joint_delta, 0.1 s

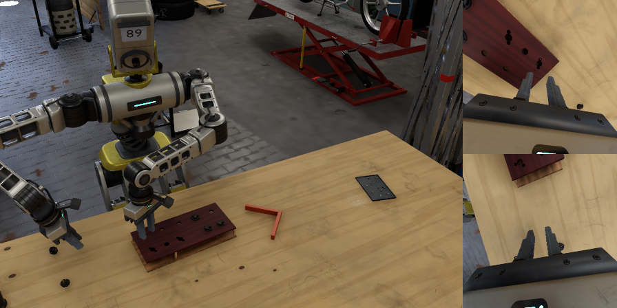R joints 81 82 -93 108 -72 69 -65, 374 -320 876, 0 41 -91, 100 -7 -3, 22. L joints 86 -11 -95 64 -92 85 106, 429 -128 879, 1 1 -100, 51 -86 0, 29. Torso joints 380. Base. Camera 1405 -361 1794, -74 39 -55, 47 88 0

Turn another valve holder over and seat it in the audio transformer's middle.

R503455491469373542590499 L495500497498497496499500 T505 B500500500
